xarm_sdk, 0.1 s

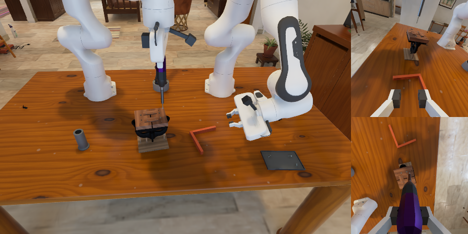R 493 3 396, 1 1 -100, 100 -10 1, 32. L 513 271 155, -8 -94 -33, -97 0 23, 27. Camera 1118 3 669, -78 6 -63, 7 100 1
right.set_servo_cartesian([492.6, 3.4, 395.8, 179.7, -0.7, 84.3])
right.set_gripper_position(342)
left.set_servo_cartesian([512.7, 270.7, 155.3, 144.9, -66.1, -57.1])
left.set_gripper_position(287)

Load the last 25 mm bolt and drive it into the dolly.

right.set_servo_cartesian([489.2, -40.2, 384.0, 179.7, -0.3, 84.1])
right.set_gripper_position(249)
left.set_servo_cartesian([504.4, 310.5, 148.8, 147.0, -56.8, -56.9])
